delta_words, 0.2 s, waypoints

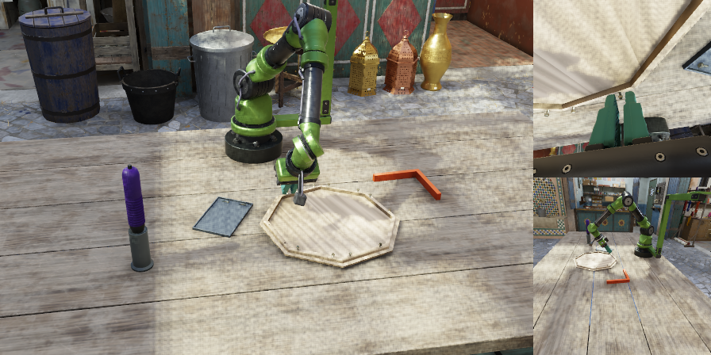R 60 718 1202, -15 81 57, -97 -3 -22, 11. Camera 1527, 0 50 87, 100 -1 0

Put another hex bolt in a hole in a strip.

R left 7 up 10 near 3 tipnear 2 cw 4 tipleft 3
